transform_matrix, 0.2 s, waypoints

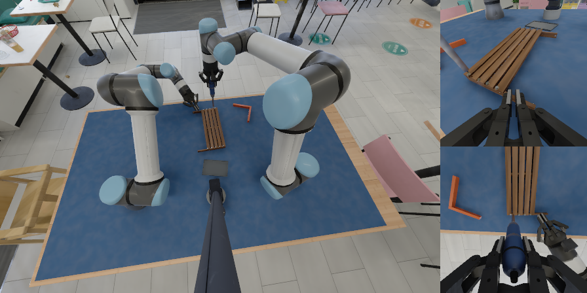R 590 -50 239, 0 0 -100, -5 100 0, 30. L 602 69 42, -72 -46 -52, -50 86 -8, 5. Camera -99 -8 842, 43 -6 -90, -13 -99 0
right matrix: -0.999 -0.048 -0.002 0.590 -0.048 0.999 -0.001 -0.050 0.002 0.000 -1.000 0.239; gripper: 0.030
left matrix: -0.489 -0.497 -0.717 0.602 -0.198 0.864 -0.463 0.069 0.850 -0.085 -0.521 0.042; gripper: 0.005

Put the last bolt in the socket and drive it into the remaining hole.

right matrix: -0.999 -0.048 -0.002 0.590 -0.048 0.999 -0.002 -0.050 0.002 -0.002 -1.000 0.238; gripper: 0.000
left matrix: -0.497 -0.495 -0.713 0.602 -0.197 0.864 -0.463 0.069 0.845 -0.089 -0.527 0.037; gripper: 0.008
